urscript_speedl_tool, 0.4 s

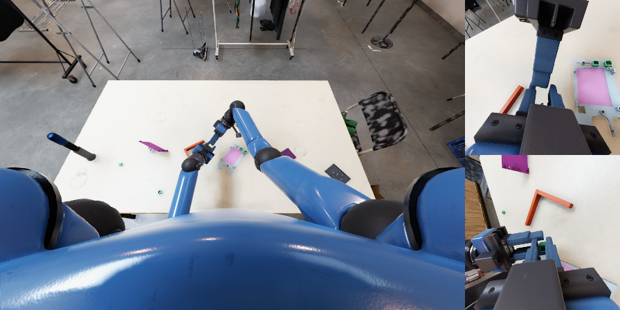R -107 720 445, -58 73 -36, 25 58 77, 16. L -119 738 424, 25 59 77, 77 36 -53, 27. Base. Head 0 63. Camera 821, 0 89 45, 100 0 0

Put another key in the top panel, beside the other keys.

speedl(in_tool([-0.054, 0.039, -0.043, -0.29, -0.20, 0.09]), a=5) # right
rq_move(255) # right
speedl(in_tool([0.002, -0.002, -0.072, 0.00, 0.00, 0.00]), a=5) # left
rq_move(182) # left
set_base([0.000, 0.000, 0.000])
set_head([0.00, 0.00])
